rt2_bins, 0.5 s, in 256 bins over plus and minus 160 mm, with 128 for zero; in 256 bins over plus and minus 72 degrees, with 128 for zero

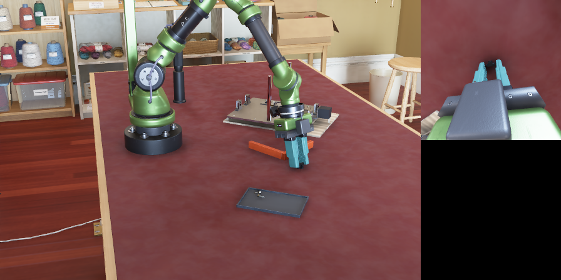R 354 -257 17, 10 -23 -97, -92 -39 0, 24. Camera -162 -1522 617, 20 91 -37, 98 -22 -1

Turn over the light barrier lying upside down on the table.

0 128 128 132 128 128 128 164
